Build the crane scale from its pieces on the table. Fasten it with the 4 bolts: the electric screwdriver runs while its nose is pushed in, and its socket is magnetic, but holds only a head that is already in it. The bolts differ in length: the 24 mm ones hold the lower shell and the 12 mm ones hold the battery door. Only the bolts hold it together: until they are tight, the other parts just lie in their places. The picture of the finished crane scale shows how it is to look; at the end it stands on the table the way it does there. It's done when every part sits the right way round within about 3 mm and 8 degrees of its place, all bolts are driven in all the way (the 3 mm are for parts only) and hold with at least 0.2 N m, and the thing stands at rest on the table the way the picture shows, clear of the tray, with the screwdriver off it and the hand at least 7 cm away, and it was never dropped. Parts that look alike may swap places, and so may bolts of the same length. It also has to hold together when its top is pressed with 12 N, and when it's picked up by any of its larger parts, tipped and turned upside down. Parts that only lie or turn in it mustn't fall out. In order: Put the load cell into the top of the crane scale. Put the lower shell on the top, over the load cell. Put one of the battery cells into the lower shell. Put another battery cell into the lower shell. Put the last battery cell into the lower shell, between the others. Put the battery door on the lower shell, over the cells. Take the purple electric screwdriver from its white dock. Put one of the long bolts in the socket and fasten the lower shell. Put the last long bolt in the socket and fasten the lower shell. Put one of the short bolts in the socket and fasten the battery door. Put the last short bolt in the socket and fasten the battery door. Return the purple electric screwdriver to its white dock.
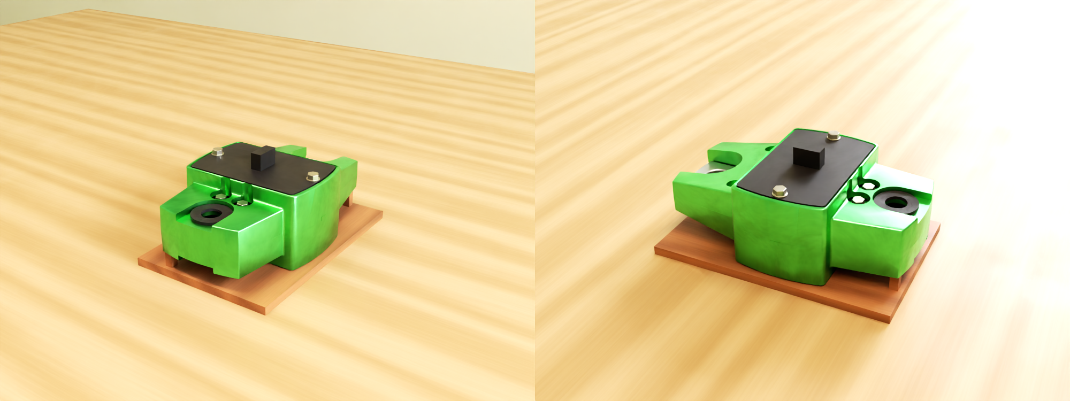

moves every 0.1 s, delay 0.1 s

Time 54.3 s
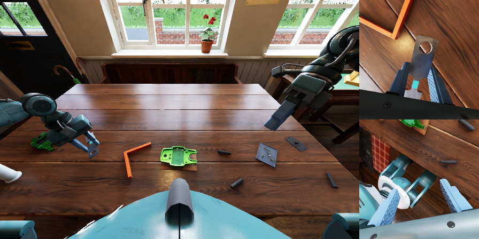C543 R558559309448579467567562542067e628527265 L413601322525597502425520438033e366535254 E500543

R452489521476525525500 L554467502502502474500
R452489523476525525485 L554467502502502474500
R452489525476525525500 L554466502503502474500
R453489525477525525485 L553465501503501474500
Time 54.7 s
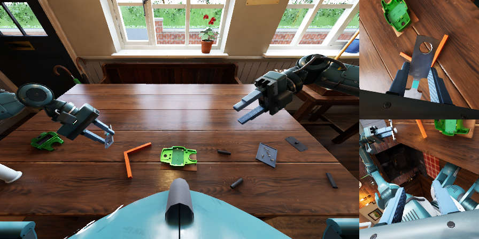C543 R538555318415543470547588494043e625530271 L435587322557582503435548441033e367535256 E500543

R451490523479523523500 L552465501502501474500e503499510
R451493521481520520500 L552465501502502474500
R453497514487514513500 L552464502502502474500
R459500507493508507500 L553463502502502474500
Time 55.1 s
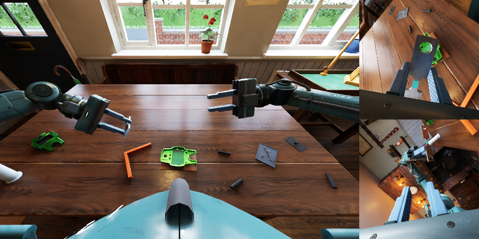C543 R516552329400504495506588453028e621539279 L459571323585552504458572445033e369536262 E500543

R470499502498504503500 L552462502502502474500
R480499500 L551463502502501474500e511522525
R491499499e496499506 L547466502502501476500
L540471501502501479500
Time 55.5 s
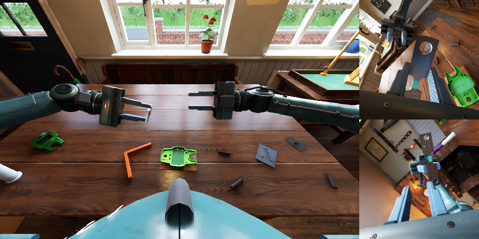C543 R504550330400500500500586450028e618539284 L480554324598519502485584448033e373542272 E500543

L529476501502501485500
L518486500501500490500
L508493501
hold
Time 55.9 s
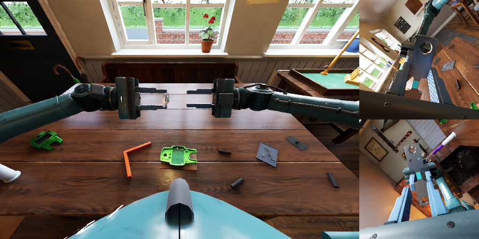C543 R504549330400500500500587450028e618538284 L490546324600501501500586449033e377550277 E500543

hold
hold
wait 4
R497500500
R493500501
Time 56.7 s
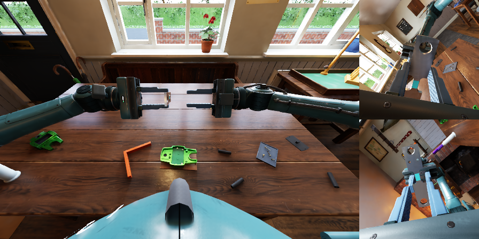C543 R504549330400500500500587450028e618538284 L491546324600500501501586449033e377551277 E500543

R485500501500499500500
R477499502500499499500
R474498502500499499500
R477499501
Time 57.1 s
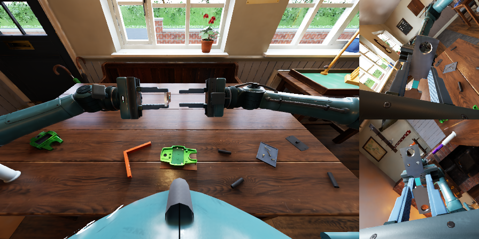C543 R496549330400501498502587450028e613538290 L491546324600500501501586449033e377551277 E500543

R482500500
R487500500
R491500500
hold
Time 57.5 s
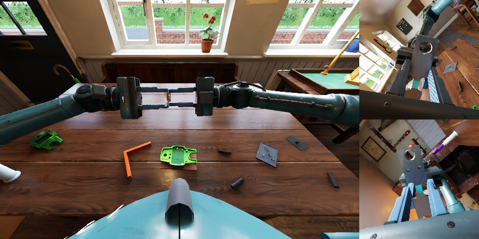C543 R490549330400501498502587450028e609539294 L491546324600500501501586449033e377551277 E500543

hold
hold
R500500500500500500472
hold
hold
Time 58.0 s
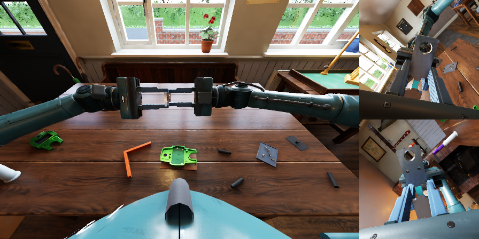C543 R489549330400501498502587450018e609539294 L491546324600500501501586449033e377551277 E500543

hold
hold
hold
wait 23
L500500500500500500516
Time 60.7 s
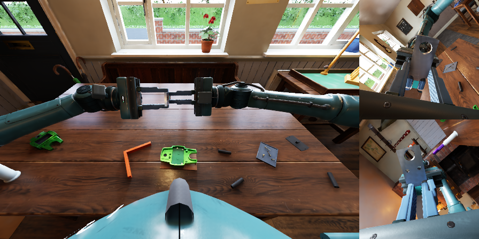C543 R489549330400501498502587450012e609539294 L491546325600500502501586449033e377551277 E500543

hold
L500500500
hold
L499500500
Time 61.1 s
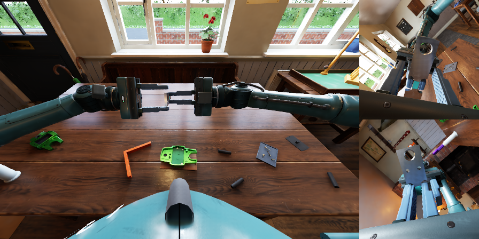C543 R489549330400501498502587450012e609539294 L491546324600500502501586449049e377551277 E500543

L494500499
L485500499
L472501498499499502500e489504478
L460503497496497506500e483500468
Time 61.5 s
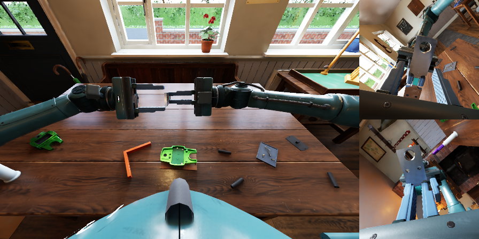C543 R489549330400501498502587450012e609539294 L487546324600500502501586449049e376551275 E500543

L453507492491492515500e478485456
R500501499501499499500 L450510487486486524500
R500503499504498497500 L448512483483483530500
R500509498508497495500 L447514482481482533500e488475455
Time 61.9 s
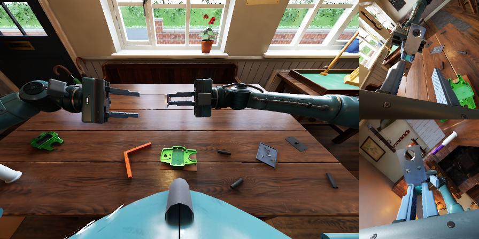C543 R489551330400503497503587451012e609539294 L467550320596526514489576436049e368547258 E500543

R500515497514494491500 L447514484481481533500
R500522496519492486500 L445514484481481533500
R500526495523489483500 L444512482481481533500
R501530495525488482500 L443512480480481534500
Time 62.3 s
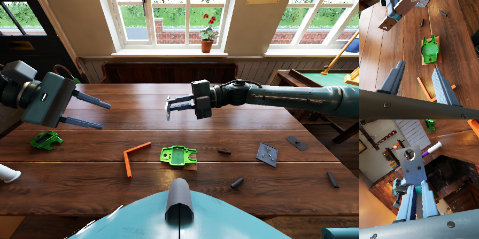C543 R489559329403523489524594477012e606531296 L442555311563574522480543412049e364537242 E500543

R502531495525487482500 L444510479480481534500
R503530495525486481500 L445509478481482533500
R503529496525485482500 L451507479483484529500
R503529496524485482500e479472506 L459505481486487524500
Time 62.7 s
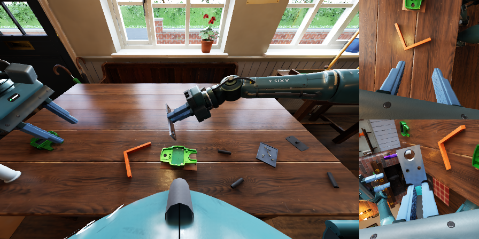C543 R490571327416551485549585518012e599522299 L420559302519598510492511401049e365536245 E500543

R504530496523484482500 L472503487489491517500e501499510
R504530496522482482500 L483502492493495511500
R504529497521480482500 L493502497496498506500
R505530498520479482500 L498502499
